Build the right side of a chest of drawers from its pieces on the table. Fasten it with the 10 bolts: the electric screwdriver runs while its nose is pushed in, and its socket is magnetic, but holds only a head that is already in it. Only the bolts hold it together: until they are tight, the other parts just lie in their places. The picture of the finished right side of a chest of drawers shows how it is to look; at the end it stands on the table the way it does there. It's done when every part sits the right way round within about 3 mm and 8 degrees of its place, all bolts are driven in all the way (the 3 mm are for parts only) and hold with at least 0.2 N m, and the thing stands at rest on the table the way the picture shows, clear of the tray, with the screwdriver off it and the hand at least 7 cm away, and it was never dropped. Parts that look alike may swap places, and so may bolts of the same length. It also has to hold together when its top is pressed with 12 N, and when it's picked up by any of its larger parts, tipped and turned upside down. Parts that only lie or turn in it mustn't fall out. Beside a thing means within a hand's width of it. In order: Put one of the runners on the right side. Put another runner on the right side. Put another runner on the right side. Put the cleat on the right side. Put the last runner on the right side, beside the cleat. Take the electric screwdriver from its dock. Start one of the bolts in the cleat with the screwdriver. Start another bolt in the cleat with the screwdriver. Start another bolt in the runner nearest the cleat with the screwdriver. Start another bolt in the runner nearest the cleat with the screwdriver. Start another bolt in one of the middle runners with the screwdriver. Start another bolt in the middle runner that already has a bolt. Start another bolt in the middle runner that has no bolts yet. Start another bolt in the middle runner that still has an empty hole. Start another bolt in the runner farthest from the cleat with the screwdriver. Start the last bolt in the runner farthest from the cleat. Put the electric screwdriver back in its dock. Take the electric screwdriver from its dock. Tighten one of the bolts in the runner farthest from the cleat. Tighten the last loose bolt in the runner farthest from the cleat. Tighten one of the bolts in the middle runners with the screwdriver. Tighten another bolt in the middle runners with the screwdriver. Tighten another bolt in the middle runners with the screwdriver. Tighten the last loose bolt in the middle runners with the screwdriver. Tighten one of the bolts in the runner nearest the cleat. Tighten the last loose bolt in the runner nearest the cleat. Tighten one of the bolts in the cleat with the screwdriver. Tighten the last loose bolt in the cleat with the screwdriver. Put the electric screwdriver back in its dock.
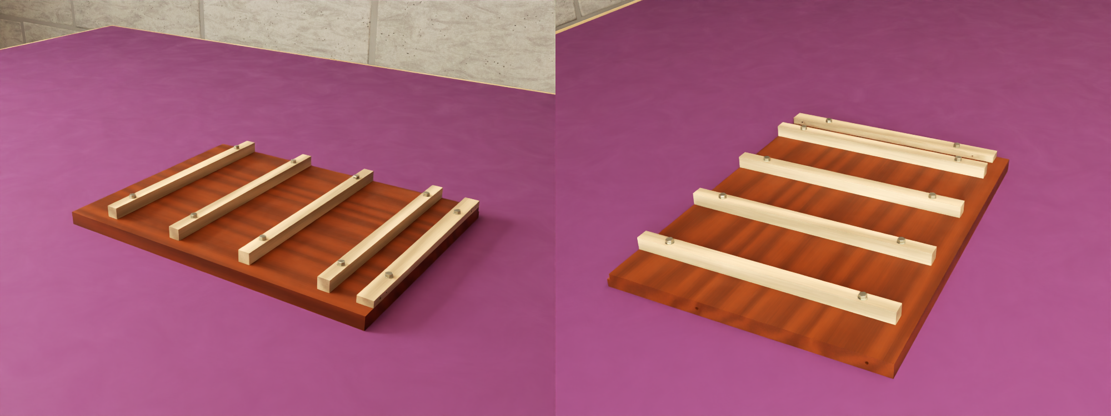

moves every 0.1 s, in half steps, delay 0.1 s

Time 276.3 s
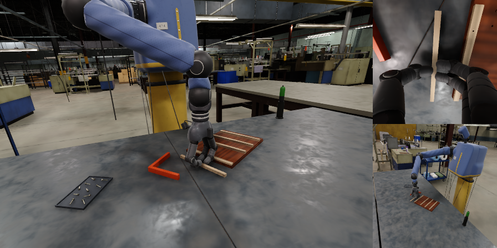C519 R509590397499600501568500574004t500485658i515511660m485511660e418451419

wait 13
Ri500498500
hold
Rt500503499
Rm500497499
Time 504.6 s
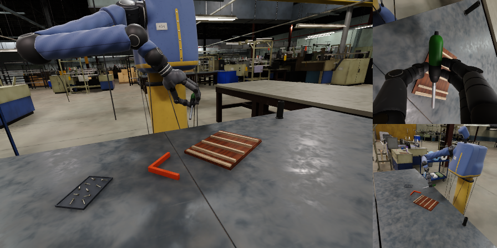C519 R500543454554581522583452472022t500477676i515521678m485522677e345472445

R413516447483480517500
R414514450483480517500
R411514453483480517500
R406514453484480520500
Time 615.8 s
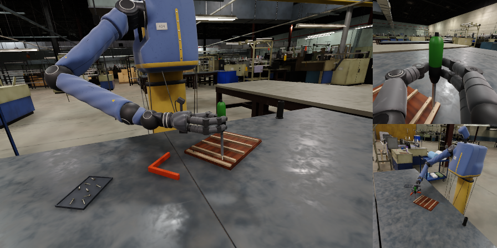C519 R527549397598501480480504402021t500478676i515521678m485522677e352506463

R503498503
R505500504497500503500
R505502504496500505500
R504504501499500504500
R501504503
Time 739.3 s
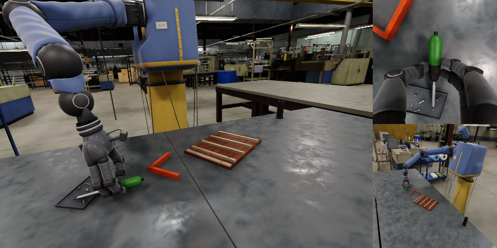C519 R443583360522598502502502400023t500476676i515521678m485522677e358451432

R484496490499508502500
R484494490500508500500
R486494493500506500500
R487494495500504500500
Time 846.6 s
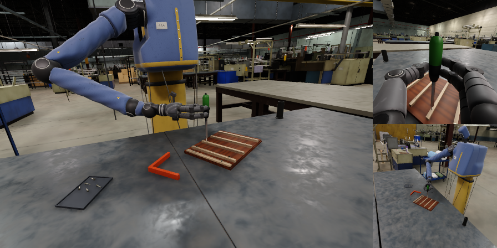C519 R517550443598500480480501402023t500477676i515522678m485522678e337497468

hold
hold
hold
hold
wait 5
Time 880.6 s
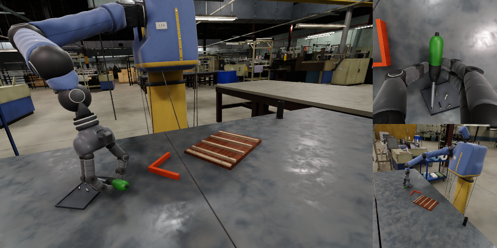C519 R440581362524597492442508419023t500477676i515522678m485522678e346467444

R501502503
R501500503
hold
hold
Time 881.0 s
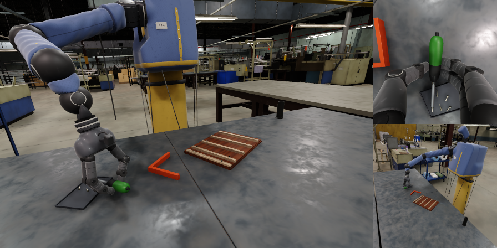C519 R440583362524597492442508419023t500477676i515522678m485522678e346468444

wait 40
R497494503
hold
R497496503
R498498506
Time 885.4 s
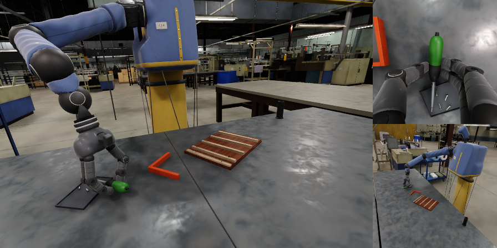C519 R439583362524597492442508419023t500477676i515522678m485522678e346468444

R495496507500502500500
R491494507
R487494506500502500500
R487496508500502500500
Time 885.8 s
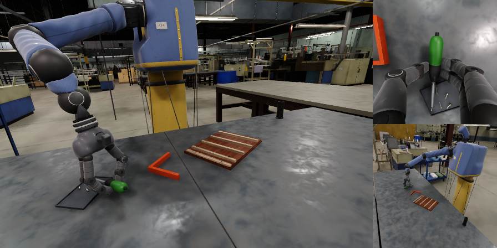C519 R437583363524597492441508419023t500477676i515522678m485522678e344467445

R489496507500502500500
R494496506e498496499
hold
hold
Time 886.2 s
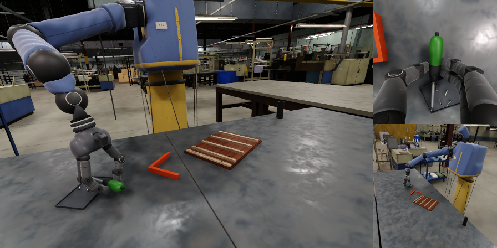C519 R435583364524597492441508420023t500477676i515522678m485522678e343467445

hold
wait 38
R499496504
R498494506
R496494505
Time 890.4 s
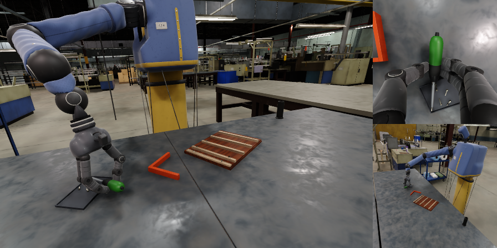C519 R435583364524597492441508420023t500477676i515522678m485522678e342467446

R496496505
hold
hold
hold
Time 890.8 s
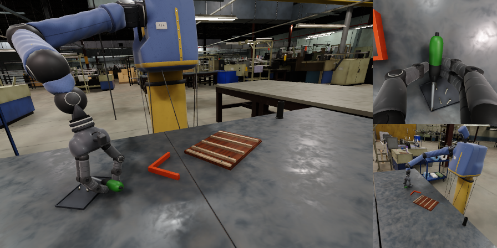C519 R434583365524597492441508420023t500477676i515522678m485522678e342467446

hold
hold
hold
hold
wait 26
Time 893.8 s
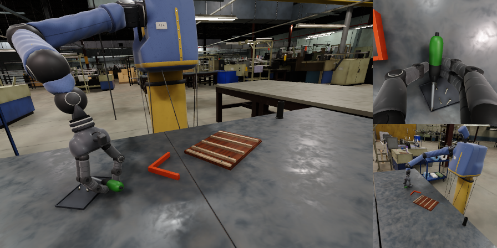C519 R434583365524597492441508420023t500477676i515522678m485522678e342467446

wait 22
R502490501
R506480500
R513462500
R525442501
R542428509498500495500
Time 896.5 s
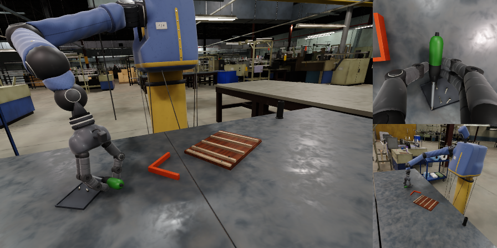C519 R436578364524597492440508420023t500477676i515522678m485522678e342464445

R561426520497496490500e497484497
R571430532495494483500
R578432537492492476500
R579438541490490469500
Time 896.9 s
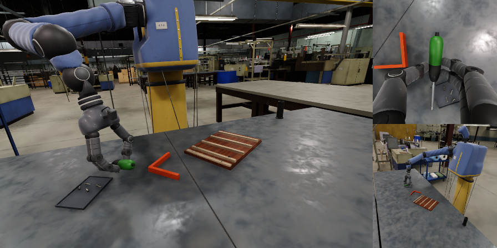C519 R447565367530595490443510419023t500477676i515522678m485522678e340462445

R584438543489488466500e466508528
R587444547488488464500
R589448547488488464500
R589458549486488463500e476526532
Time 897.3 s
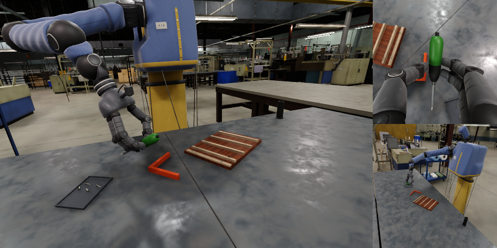C519 R467552377554583485453515413023t500477676i515522678m485522678e333465452

R589460549484490462500
R587464548484490462500
R589464549484490462500
R589466547484490462500e500546523
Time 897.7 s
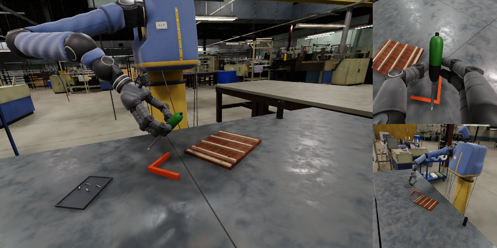C519 R486544386574565482464516408023t500477676i515522678m485522678e330472458

R589470547481492463500
R589474547481494463500
R589482547481494463500
R591486548481494463500e532574522
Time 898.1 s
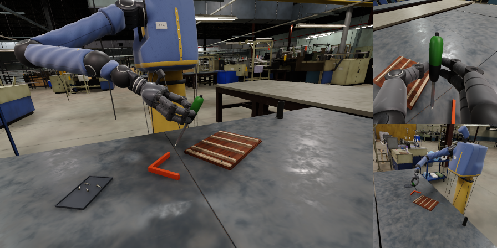C519 R503538395587546481472513405023t500477676i515522678m485522678e332480460

R594492551481496463500
R596498552481496463500e554586522
R597506550481498463500
R594508545482498468500
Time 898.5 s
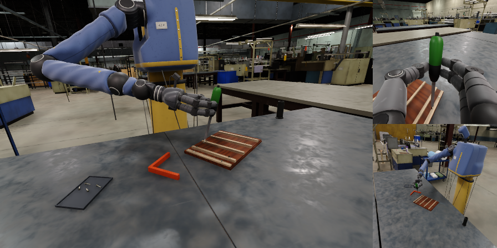C519 R524536405596518480479506402023t500477676i515522678m485522678e345501465

R592514546485500476500e575578516
R581520540491500484500
R566528535495500490500
R545536527
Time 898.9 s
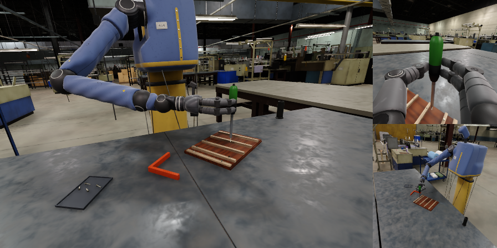C519 R541538413598501481480501402023t500477676i515522678m485522678e356512467

R526538516
R510530508
R504522506
R501512503
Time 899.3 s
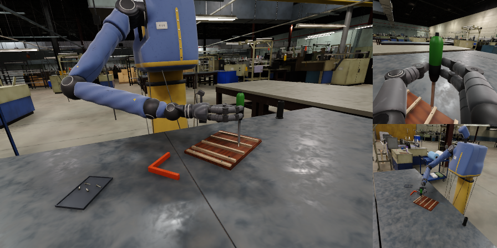C519 R547547416598499480480501402023t500477676i515522678m485522678e363519470

hold
hold
R501496503
hold
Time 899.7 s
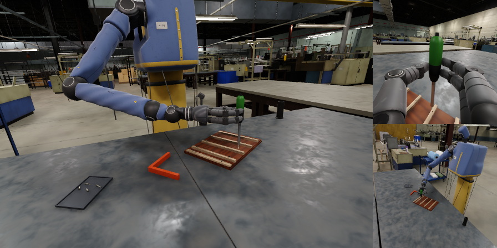C519 R547548416598499480480501402023t500477676i515522678m485522678e363519470

hold
hold
hold
hold
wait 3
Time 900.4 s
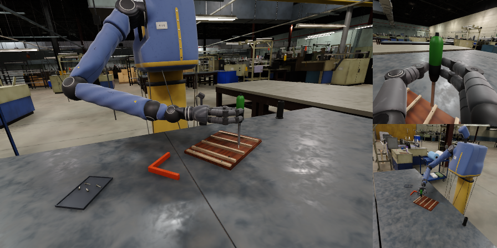C519 R547548416598499480480501402023t500477676i515522678m485522678e363519470

hold
hold
hold
hold
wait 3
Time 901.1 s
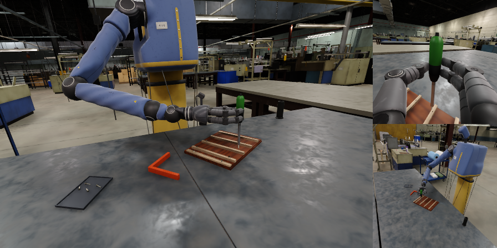C519 R547548416598499480480501402023t500477676i515522678m485522678e363519470

hold
hold
hold
hold
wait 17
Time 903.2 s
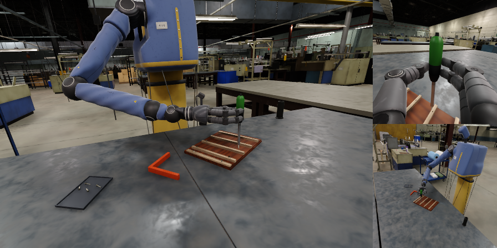C519 R547548416598499480480501402023t500477676i515522678m485522678e363519470

hold
R499498502
R498502499e499496496
R498504499
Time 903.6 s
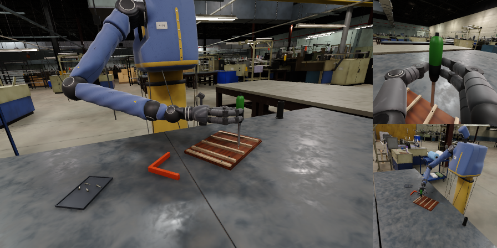C519 R547548416598499480480501402023t500477676i515522678m485522678e363519471

R498502499
R499500502
hold
R501498503
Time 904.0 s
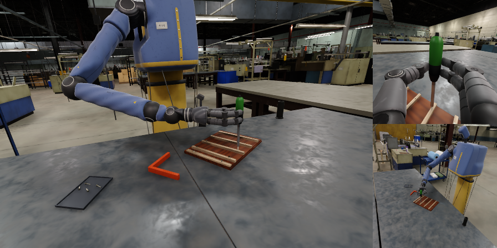C519 R547549416598499480480501402023t500477676i515522678m485522678e363519470

hold
hold
hold
hold
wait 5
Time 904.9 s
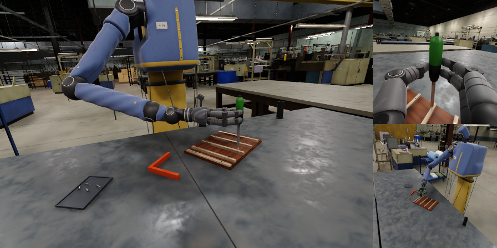C519 R547549416598499480480501402023t500477676i515522678m485522678e363519470

hold
hold
hold
hold
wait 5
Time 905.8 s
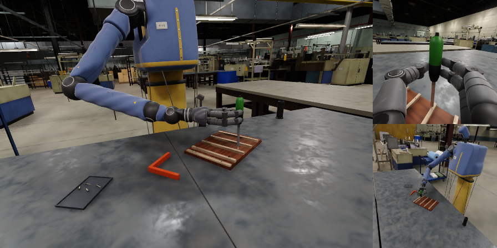C519 R547549416598499480480501402023t500477676i515522678m485522678e363519470

hold
hold
hold
hold
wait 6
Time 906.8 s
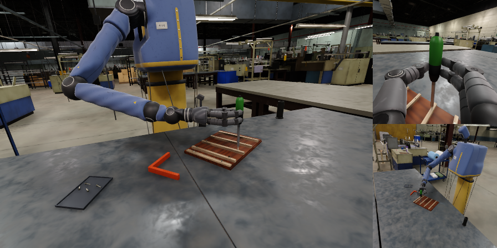C519 R547549416598499480480501402023t500477676i515522678m485522678e363519470

hold
hold
hold
hold
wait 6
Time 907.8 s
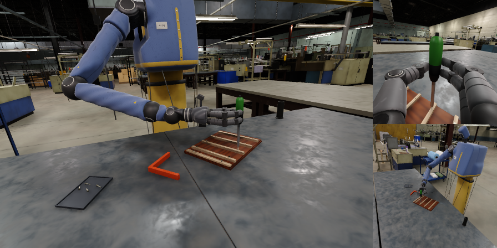C519 R547549416598499480480501402023t500477676i515522678m485522678e363519470

R504500501
R506504502
R503504503
hold
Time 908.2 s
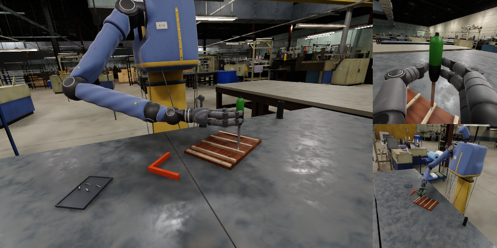C519 R547551416598499480480501402023t500477676i515522678m485522678e364519470

hold
hold
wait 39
R501498503
R501502503
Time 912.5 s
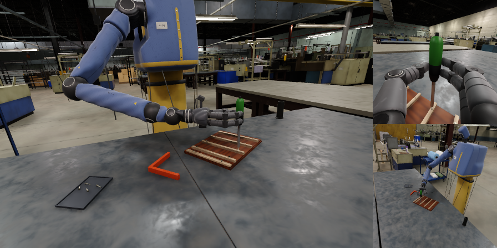C519 R547551416598499480480501402023t500477676i515522678m485522678e364519470

R500506500
R500506500
R502506501
R501504503
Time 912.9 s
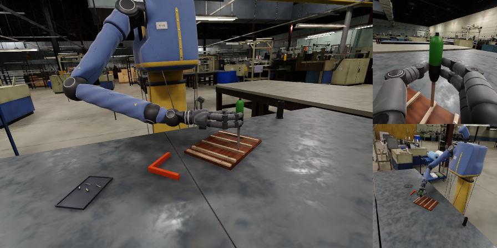C519 R547552415598499480480501402023t500477676i515522678m485522678e364520471

R501502503
hold
R501500503
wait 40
R501504503
R501506503
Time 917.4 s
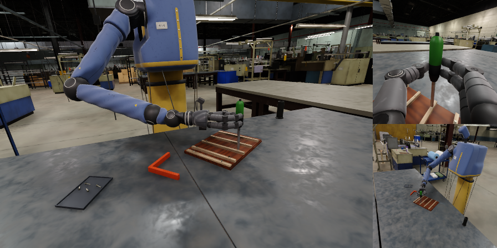C519 R547553415598499480480501402023t500477676i515522678m485522678e364520471

hold
R501504503
R501506503
hold
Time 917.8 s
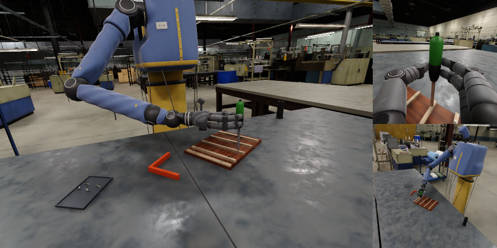C519 R547553415598499480480501402023t500477676i515522678m485522678e365521471

hold
R499504504
hold
hold
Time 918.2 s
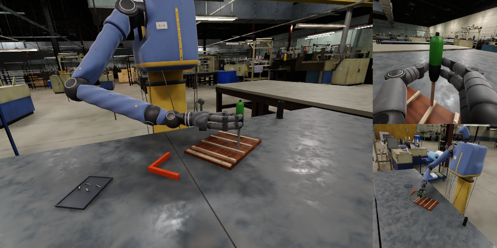C519 R547554415598499480480501402023t500477676i515522678m485522678e365521471

hold
hold
hold
hold
